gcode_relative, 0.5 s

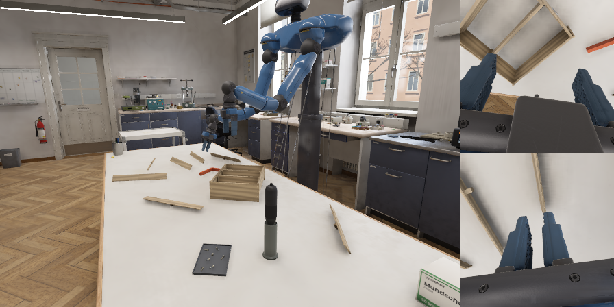R 580 -255 94, 35 1 -94, -94 -3 -35, 17. L 597 225 286, 0 0 -100, 0 -100 0, 94. Base. Camera 1165 1521 501, -39 -89 -23, -91 41 -2

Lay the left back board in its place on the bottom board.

T1 G91 G1 X3.1 Y-3.4 Z-24.3
